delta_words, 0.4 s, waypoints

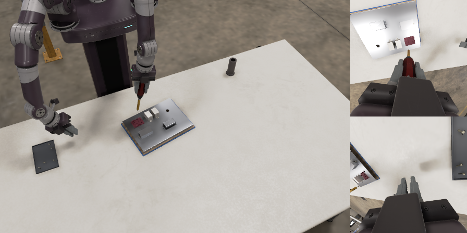R -435 1123 769, 38 91 16, -89 41 -20, 12. L -133 983 901, -18 98 -7, -96 -19 -19, 30. Base. Camera 1193, 1 79 61, 100 -2 0

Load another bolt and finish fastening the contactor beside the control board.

R left 64 down 4 near 79 tipnear 18 ccw 39 tipleft 7 close 3 L right 38 down 11 near 32 tipaway 3 cw 7 tipright 8 close 30 B500500500
